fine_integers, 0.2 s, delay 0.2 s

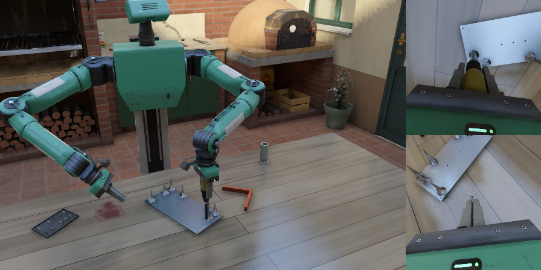R 595 -192 861, 18 69 -71, 97 -25 0, 2. L 699 113 901, -1 -1 -100, -97 -23 1, 34. Base. Camera 1768 -149 1637, -88 21 -42, 24 97 -2
59495,-19154,86113,-20072,-15471,-8294,185,69927,11267,90060,24541,-19442,30,3435,0,0,0

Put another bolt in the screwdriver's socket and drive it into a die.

59536,-19122,86090,-20076,-15467,-8279,0,69275,10299,95342,24498,-19230,133,40,4,1,2
